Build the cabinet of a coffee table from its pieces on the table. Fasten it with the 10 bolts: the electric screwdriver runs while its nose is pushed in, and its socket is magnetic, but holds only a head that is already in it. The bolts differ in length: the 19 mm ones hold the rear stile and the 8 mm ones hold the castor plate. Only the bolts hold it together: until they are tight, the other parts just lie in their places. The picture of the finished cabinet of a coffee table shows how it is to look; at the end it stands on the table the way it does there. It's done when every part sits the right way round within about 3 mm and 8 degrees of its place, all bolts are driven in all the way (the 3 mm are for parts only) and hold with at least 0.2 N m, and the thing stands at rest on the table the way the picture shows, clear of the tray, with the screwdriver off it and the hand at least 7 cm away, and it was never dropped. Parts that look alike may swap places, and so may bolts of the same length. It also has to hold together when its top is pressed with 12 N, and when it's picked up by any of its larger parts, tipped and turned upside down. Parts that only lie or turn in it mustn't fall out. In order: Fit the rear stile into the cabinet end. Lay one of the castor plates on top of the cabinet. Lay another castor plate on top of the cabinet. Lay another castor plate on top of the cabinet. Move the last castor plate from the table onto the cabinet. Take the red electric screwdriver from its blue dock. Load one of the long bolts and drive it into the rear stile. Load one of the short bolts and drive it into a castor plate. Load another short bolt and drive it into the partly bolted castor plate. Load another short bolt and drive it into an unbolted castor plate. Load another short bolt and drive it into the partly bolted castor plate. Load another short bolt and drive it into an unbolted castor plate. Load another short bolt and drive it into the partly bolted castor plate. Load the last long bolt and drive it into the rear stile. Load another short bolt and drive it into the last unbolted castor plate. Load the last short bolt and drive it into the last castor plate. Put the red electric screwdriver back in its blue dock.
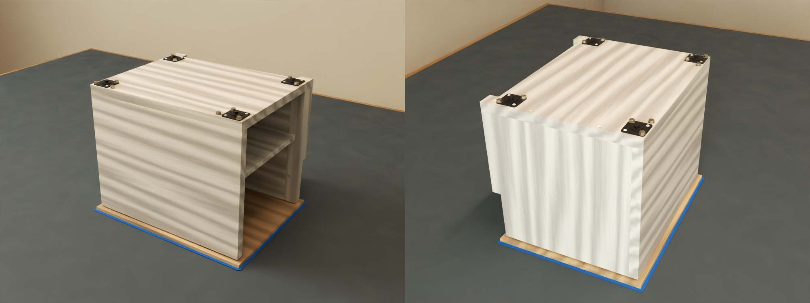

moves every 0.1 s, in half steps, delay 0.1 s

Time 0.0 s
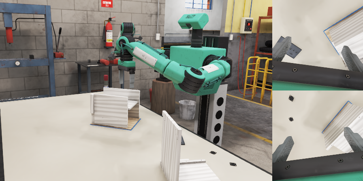C514 R488555669500600500548500412110e474540751 L490573564500600500452500588110e566557528

R502498499 L502498499
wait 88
R504490501 L504492501
R504478501e499482498 L504478501e498480501
R502464499e499466498 L502462501e498464501
R502452501e499454498 L502452501e499452502
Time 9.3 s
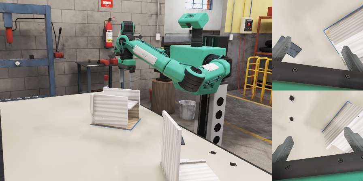C514 R488552669500600500548500412110e474539751 L490570564500600500452500588110e566555528

R504444501e498446499 L502446501e499448502
R504436499e498438499 L502438499e499440502
R502434499e498434499 L504432499e499434502
R502432499e496434499 L504430499e499434502
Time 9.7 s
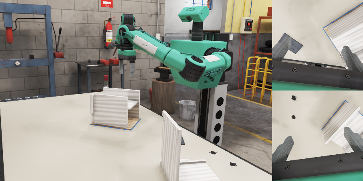C514 R488539669500600500548500412110e475527751 L490558564500600500452500588110e566543528

R502436501e493438498 L502436499e499438502
R504440501e493442498 L502440499e499442502
R502450499e491450499 L502450501e499452502
R502462499e491462499 L502462501
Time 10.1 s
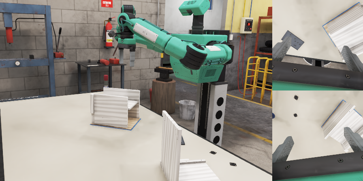C514 R488526669500600500548500412110e475513751 L490545564500600500452500588110e566530528

R502476499e491476499 L502476499
Le499494502
Re493498498
Le495508504
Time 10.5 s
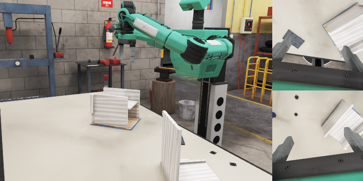C514 R488523669500600500548500412110e475509751 L490541564501600500452500588110e567524528

hold
hold
hold
hold
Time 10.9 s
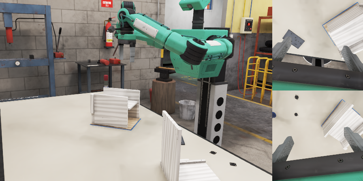C514 R488522669500600500548500412110e475508751 L490541564500600500452500588110e566524528

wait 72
B500502500
B501507502
B502515504
B503524507
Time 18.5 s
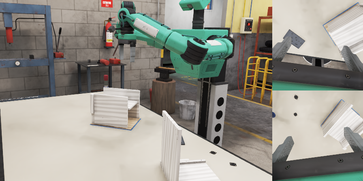C514 R488522666500600500549500413110e476508747 L491540561500600499452501588110e568524525

B503532509
B504539510
B505546512
R504498501 B506551514
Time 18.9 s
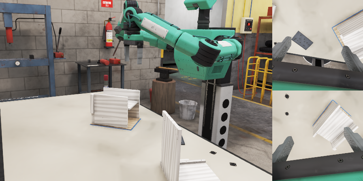C514 R494522649500600500551500414110e478508734 L500541545500600500449500586110e576524513

B506557516
B507562517
B507566518
B507568519
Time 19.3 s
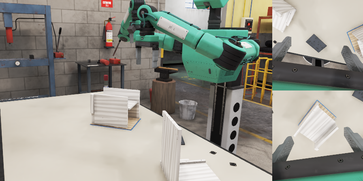C514 R505522621500600500555500416110e485508705 L515541517500600500445501584110e593524490

L503498503 B507571519
B507571519
B507572520
B507571519
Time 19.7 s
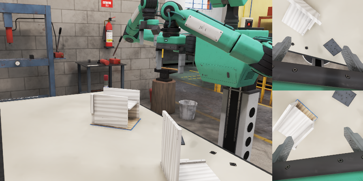C514 R523522582500600500560500420110e498508662 L540541479500600500440500580110e621524454

B508569519
B507565518
B507562517
B506558515
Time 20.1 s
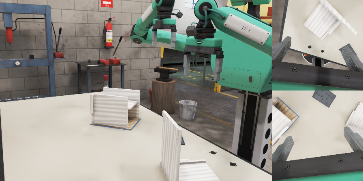C514 R537522554500600500564500423110e507508637 L559541452500600500436500577110e638524435

B505551514
B505545513
B505538511
B504532508
